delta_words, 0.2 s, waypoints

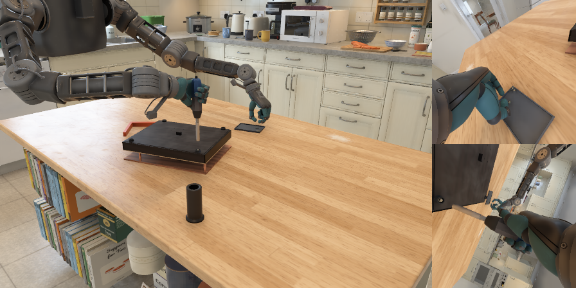R -6 287 1027, 95 32 -2, 1 3 100, 0, tips 65 96 78, 21 33 76, 5 29 62, -11 31 64. L 173 494 1427, -10 99 -9, -69 -1 72, 2, tips 18 -34 106, 18 -60 108, 6 -43 74, -10 -40 66. Base. Camera 521, 0 38 92, 100 1 0

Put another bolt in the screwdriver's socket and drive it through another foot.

R right 3 up 1 away 4 tipaway 0t500499502i501500495m499503496r500502495 L right 1 away 4 tipaway 0 close 1t500500500i500500500m500500500r500500500 B500500498
